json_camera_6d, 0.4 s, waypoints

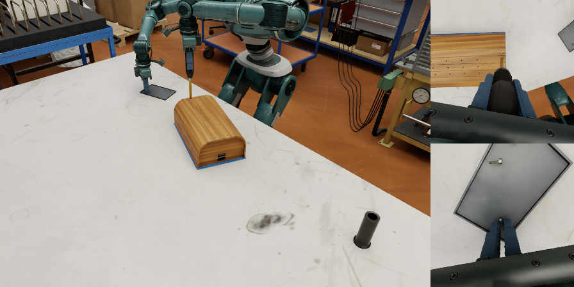R -330 -260 1684, -1 80 60, 34 56 -75, 8. L -97 -302 1336, -1 80 60, -10 -60 79, 31. Base. Camera 1586, 1 -80 -60
{"right": {"position": [-0.330, -0.260, 1.684], "rotation": [0.941, -0.194, 0.279, 0.340, 0.564, -0.753], "gripper": 0.008}, "left": {"position": [-0.097, -0.302, 1.336], "rotation": [-0.995, 0.048, -0.087, -0.098, -0.600, 0.794], "gripper": 0.031}, "base": [0.000, 0.000, 0.000]}

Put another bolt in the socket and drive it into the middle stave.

{"right": {"position": [-0.330, -0.258, 1.684], "rotation": [0.941, -0.194, 0.279, 0.339, 0.564, -0.753], "gripper": 0.005}, "left": {"position": [-0.097, -0.301, 1.336], "rotation": [-0.995, 0.048, -0.087, -0.098, -0.600, 0.794], "gripper": 0.000}, "base": [0.000, 0.000, 0.000]}
